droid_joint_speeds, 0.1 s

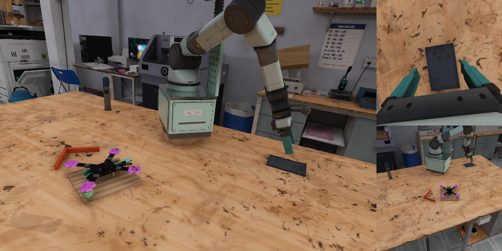R joints -101 59 42 119 60 -32 100, -357 325 848, -30 30 -91, 69 72 0, 94. Camera 286 953 1220, -29 -88 -37, -96 29 7

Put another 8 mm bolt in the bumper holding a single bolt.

[0.19, 0.17, 0.11, 0.03, -0.58, -0.06, 0.17, 0.00]
